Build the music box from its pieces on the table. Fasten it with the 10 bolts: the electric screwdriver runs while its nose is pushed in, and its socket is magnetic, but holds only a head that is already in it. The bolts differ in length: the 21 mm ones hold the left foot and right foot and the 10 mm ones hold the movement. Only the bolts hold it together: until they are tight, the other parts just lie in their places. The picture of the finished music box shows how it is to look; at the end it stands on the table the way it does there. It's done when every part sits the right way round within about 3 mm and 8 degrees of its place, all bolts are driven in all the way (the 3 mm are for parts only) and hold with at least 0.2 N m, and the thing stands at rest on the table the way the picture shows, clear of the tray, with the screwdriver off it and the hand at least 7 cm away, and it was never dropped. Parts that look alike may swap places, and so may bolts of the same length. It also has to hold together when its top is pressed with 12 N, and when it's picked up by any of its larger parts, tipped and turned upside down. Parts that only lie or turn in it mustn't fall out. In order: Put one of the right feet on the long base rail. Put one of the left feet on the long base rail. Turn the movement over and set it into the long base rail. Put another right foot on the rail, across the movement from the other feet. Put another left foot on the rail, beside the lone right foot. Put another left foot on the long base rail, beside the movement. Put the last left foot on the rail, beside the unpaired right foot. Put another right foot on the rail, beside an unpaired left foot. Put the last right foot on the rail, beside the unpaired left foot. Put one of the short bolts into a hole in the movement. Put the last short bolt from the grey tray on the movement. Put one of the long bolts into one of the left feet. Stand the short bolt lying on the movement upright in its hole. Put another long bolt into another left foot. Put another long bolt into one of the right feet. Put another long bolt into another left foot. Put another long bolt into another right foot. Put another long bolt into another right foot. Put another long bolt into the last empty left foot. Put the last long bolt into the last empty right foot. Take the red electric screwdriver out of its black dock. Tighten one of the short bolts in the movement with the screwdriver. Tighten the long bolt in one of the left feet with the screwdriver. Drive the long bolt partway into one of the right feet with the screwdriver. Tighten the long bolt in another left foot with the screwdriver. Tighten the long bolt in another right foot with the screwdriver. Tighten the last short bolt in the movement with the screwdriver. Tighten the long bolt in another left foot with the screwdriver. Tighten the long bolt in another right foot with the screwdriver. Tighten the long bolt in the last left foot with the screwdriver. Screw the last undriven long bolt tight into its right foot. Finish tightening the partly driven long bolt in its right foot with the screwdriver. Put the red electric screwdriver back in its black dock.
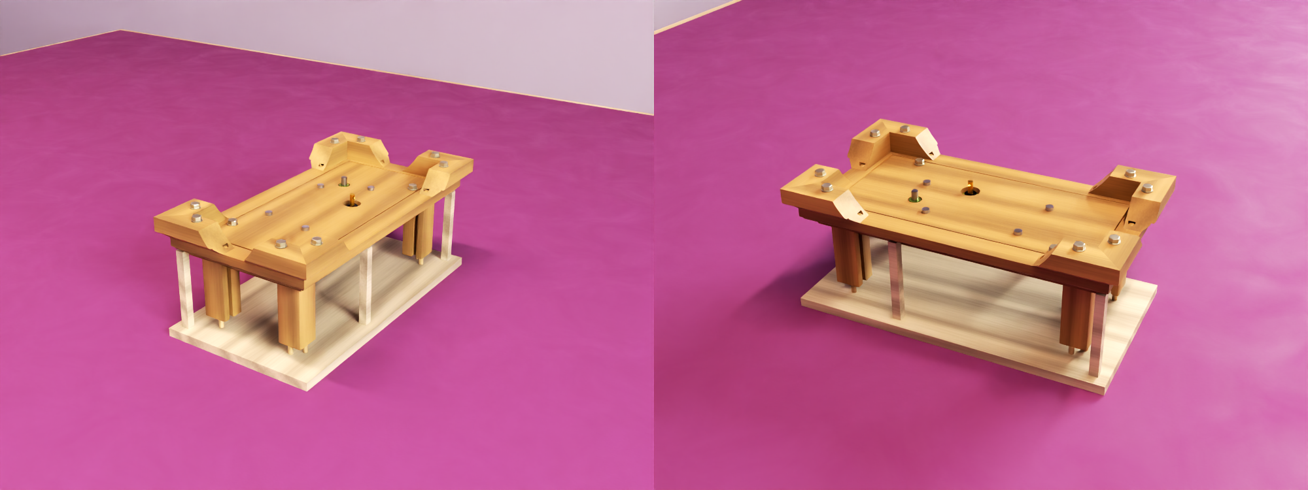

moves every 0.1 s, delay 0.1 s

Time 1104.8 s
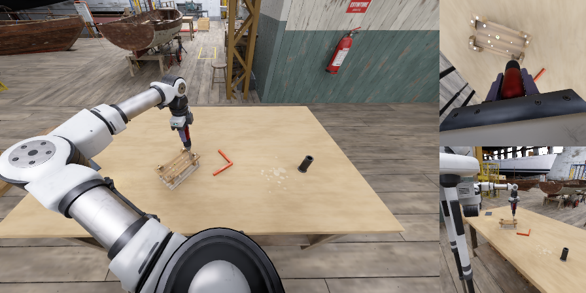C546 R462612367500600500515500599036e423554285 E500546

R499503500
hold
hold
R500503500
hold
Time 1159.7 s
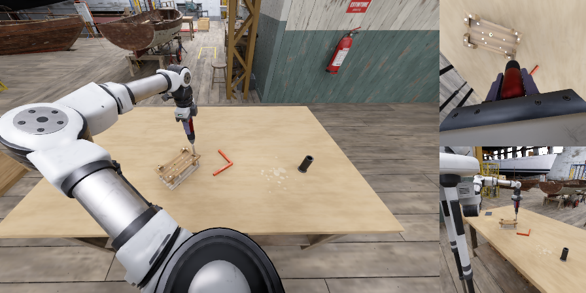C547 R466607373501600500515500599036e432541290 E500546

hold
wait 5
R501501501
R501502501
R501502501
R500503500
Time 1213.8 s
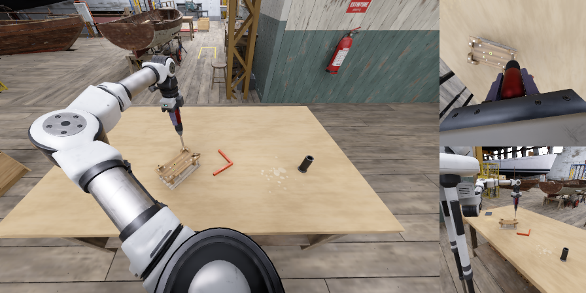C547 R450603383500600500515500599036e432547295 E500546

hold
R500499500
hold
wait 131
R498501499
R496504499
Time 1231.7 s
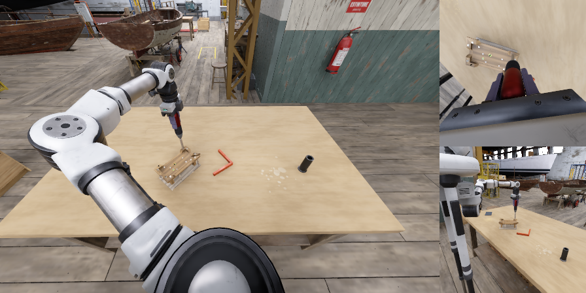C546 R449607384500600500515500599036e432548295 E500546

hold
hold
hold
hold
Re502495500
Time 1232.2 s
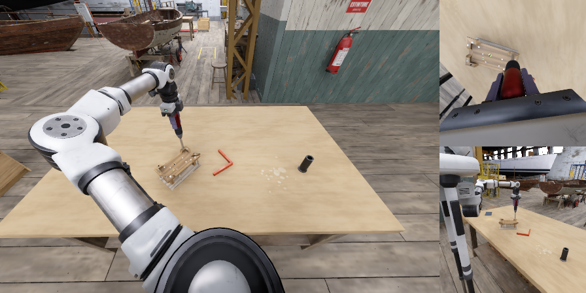C546 R449607384500600500515500599036e432548295 E500546

hold
hold
R500503500
hold
R500503500
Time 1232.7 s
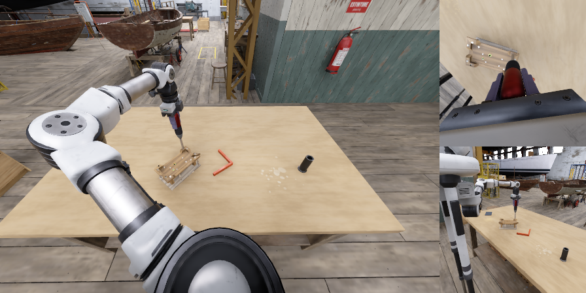C546 R449608384500600500515500599036e432547295 E500546

R500503500
hold
R500502500
R500503500
hold
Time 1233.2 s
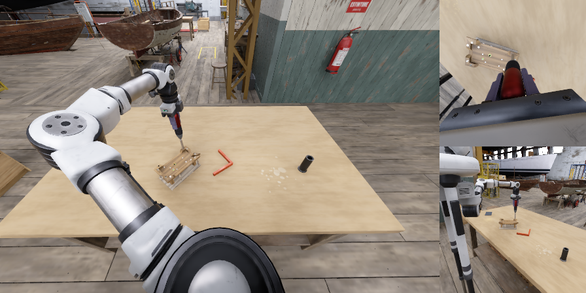C546 R449608384500600500515500599036e432547295 E500546

hold
hold
hold
hold
hold
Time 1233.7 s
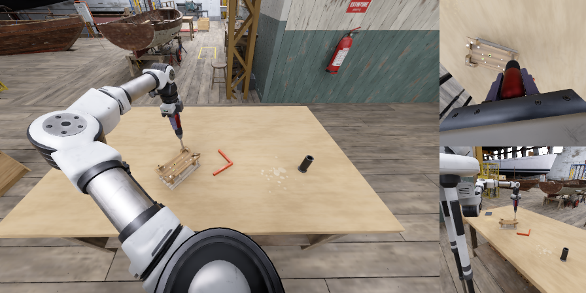C546 R449608384500600500515500599036e432547295 E500546

hold
hold
hold
hold
hold
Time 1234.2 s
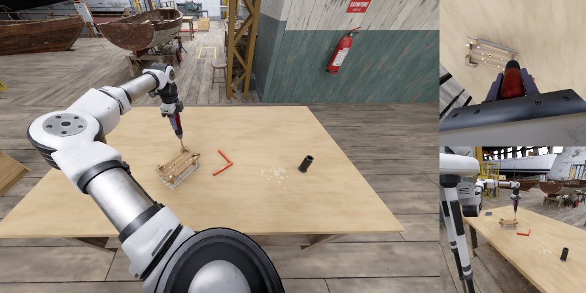C546 R449608384500600500515500599036e432547295 E500546

hold
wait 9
R500503500
hold
R500504500
hold
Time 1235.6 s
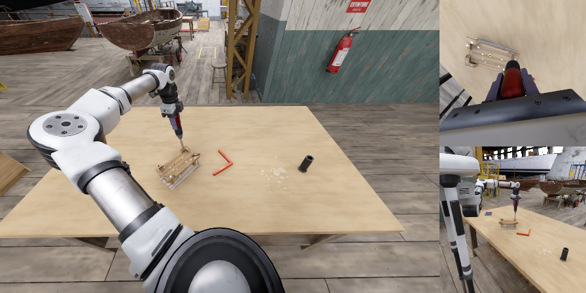C546 R449608384500600500515500599036e432547295 E500546

R500504500
hold
R500504500
hold
R500504500
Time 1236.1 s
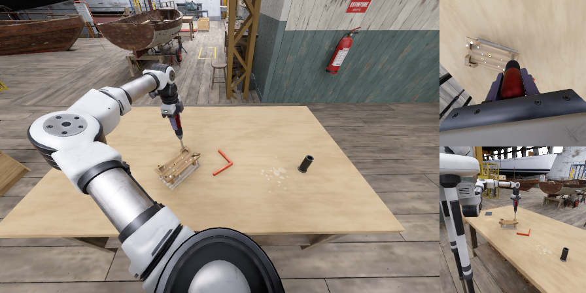C546 R449609384500600500515500599036e432548295 E500546

hold
R500504500
hold
R500504500
R500505500
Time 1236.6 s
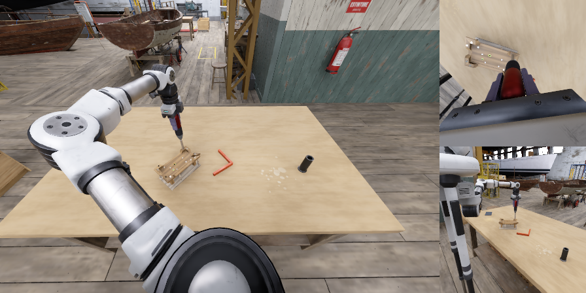C546 R449609384500600500515500599036e432548295 E500546

hold
hold
hold
hold
hold
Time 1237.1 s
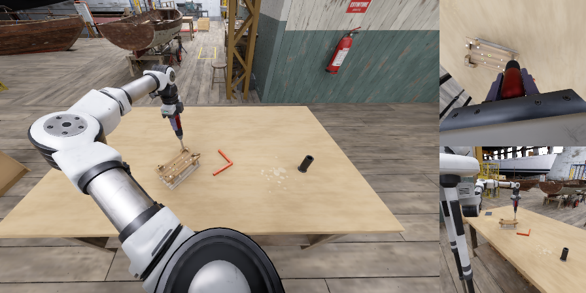C546 R449609384500600500515500599036e432548295 E500546

hold
hold
hold
Re502495500
hold
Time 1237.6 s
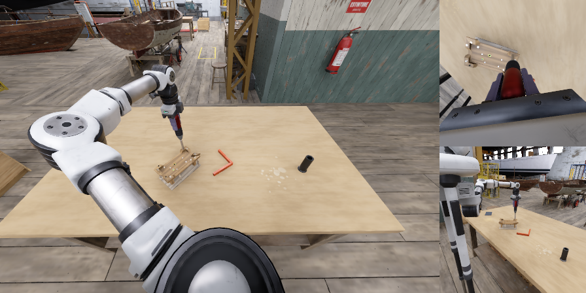C546 R449610384500600500515500599036e432547295 E500546

hold
hold
R500505500
hold
R500504500
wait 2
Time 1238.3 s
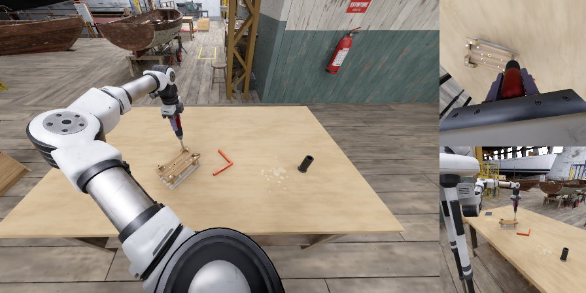C546 R449610384500600500515500599036e433547295 E500546

R500505500
hold
hold
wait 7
R500504500
R500501500
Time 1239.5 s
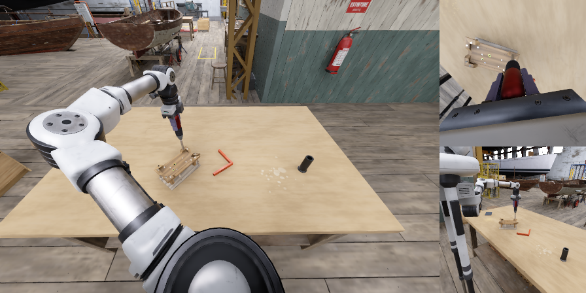C546 R449610384500600500515500599036e433547295 E500546

R499498500500500499500
R497499496502500498500
R494501493505500496500
R492502490507500494500
R491502490507500494500
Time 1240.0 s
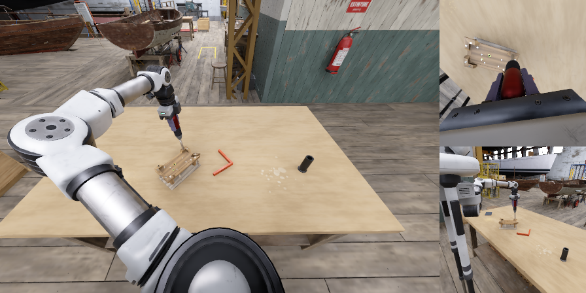C546 R447609381504600505515494599036e430546291 E500546

R492503490507500494500
R492503491506500494500
R492503491507500494500
R492504490507500494500
R492504490507500494500
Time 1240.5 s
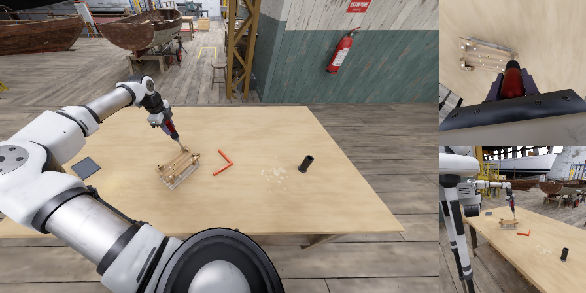C546 R443610376516597519513479597036e421550277 E500546

R492505490507500494500
R493505491507500494500
R493505492506500495500
R495501494504500496500
R497497496503500498500
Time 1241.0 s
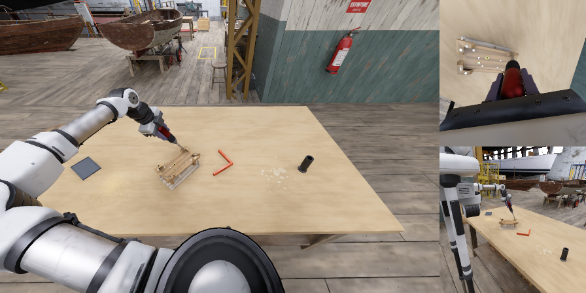C547 R439612371527591532510464593036e414557262 E500546

R498496498
R499497499501500499500
hold
hold
R500498499e503489500
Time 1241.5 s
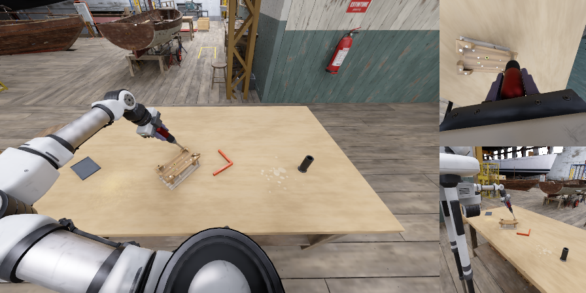C547 R438611370528590533509463592036e413558261 E500546

hold
hold
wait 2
R499498499500500501500
R497492495496500504500
R495486489491500507500
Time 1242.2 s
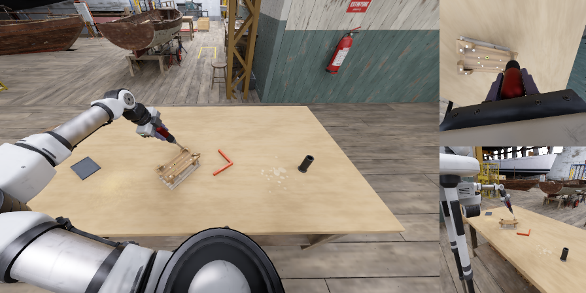C547 R438611370527590533510463593036e414554261 E500546

R493485484488500509500e507482507
R491488480487500510500e505490506
R490491478487500511500e503494505
R490493478488500511500e502497505
R491499481489500509500e500502505
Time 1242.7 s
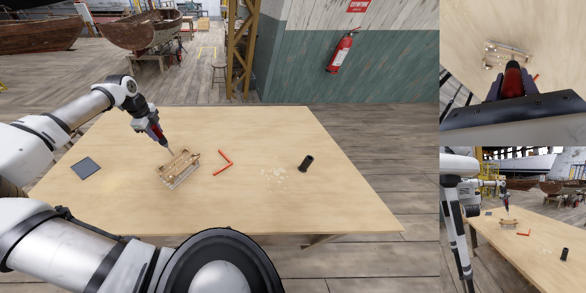C547 R434605361511599513514485598036e417547264 E500546

R493504484491500507500e499508504
R496504491495500504500
R498501496
R499498499
hold
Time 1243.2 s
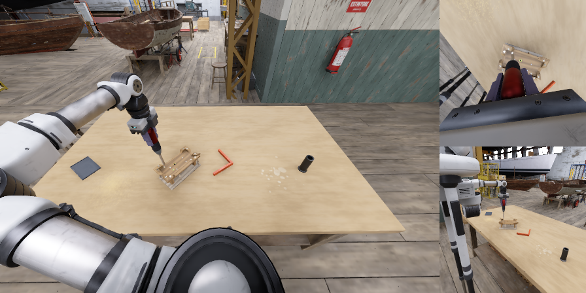C547 R431606355500600500515500599036e417548265 E500546

hold
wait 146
R500500500
R498504500
R496507500
R497506499
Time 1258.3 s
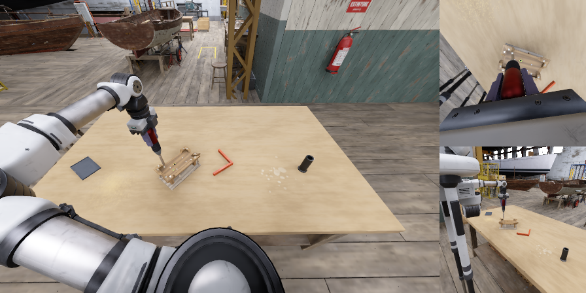C547 R431607355500600500515500599036e417549265 E500546

R499504499
R500504500
R500503500
R500502500
R500501499
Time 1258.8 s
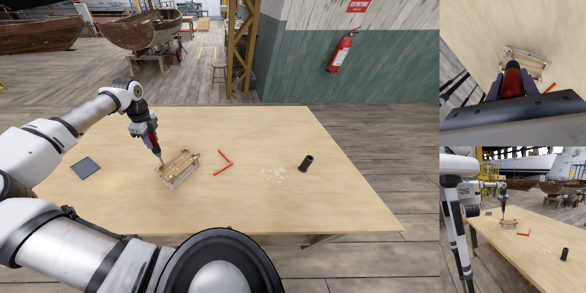C547 R430610355500600500515500599036e416550265 E500546

hold
R500500500
hold
R501501500
hold
